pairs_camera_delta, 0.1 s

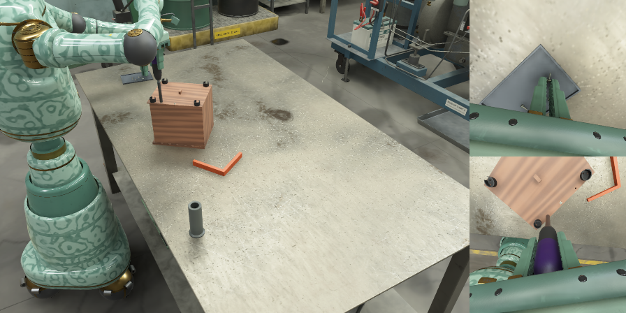R -266 -316 1467, 1 80 60, 74 39 -54, 30. L -446 -413 2133, 1 81 59, 82 34 -47, 6. Base. Camera 1711, -1 -80 -59

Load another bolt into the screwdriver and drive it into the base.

R: position x=+1 y=+3 z=+2 rotation rx=+0.1 ry=+0.2 rz=-0.2 grip=-30 | L: position x=-12 y=-3 z=+0
